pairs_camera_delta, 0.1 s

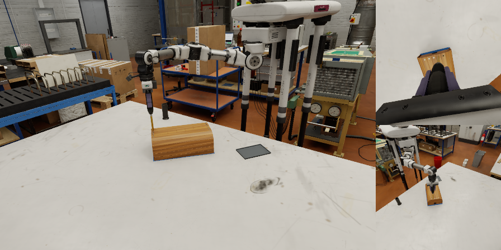R -191 -107 1180, 5 90 43, -15 -42 90, 31. Base. Camera 661, -5 -90 -42

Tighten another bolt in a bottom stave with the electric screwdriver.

position x=+0 y=-2 z=-1 rotation rx=+0.2 ry=+0.0 rz=-0.2 grip=-31
